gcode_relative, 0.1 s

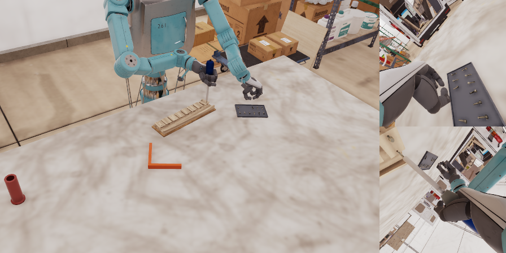R 513 -4 177, 94 -33 -5, 33 94 -2, 0, tips 37 63 103, 19 34 73, 6 33 72. L 569 206 43, 0 -1 -100, -21 -98 1, 0, tips 18 -36 106, 19 -58 108, 6 -44 74. Base. Camera 1548 -922 1060, -61 47 -64, 57 82 6

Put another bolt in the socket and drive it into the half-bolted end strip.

T1 G91 G1 X-0.4 Y0.0 Z-0.9
